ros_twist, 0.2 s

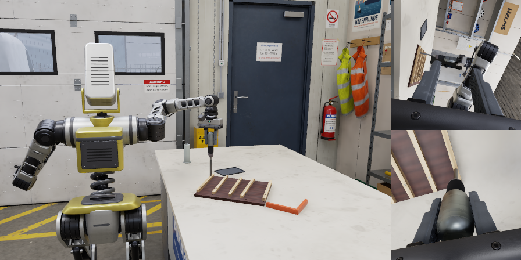R 169 -511 965, 0 0 -100, 57 82 0, 35. L 400 72 971, 0 -100 0, 0 0 100, 40. Base. Camera -1332 -133 1301, 97 -19 -17, -19 -98 0

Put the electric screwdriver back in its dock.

right_twist: {linear: {x: 0.000, y: -0.002, z: 0.111}, angular: {x: 0.00, y: 0.00, z: 0.00}}
right_gripper: {position: 0.025}
left_twist: {linear: {x: 0.000, y: 0.000, z: 0.000}, angular: {x: 0.00, y: 0.00, z: 0.00}}
left_gripper: {position: 0.040}
cmd_vel: {linear: {x: 0.000, y: 0.000}, angular: {z: 0.00}}
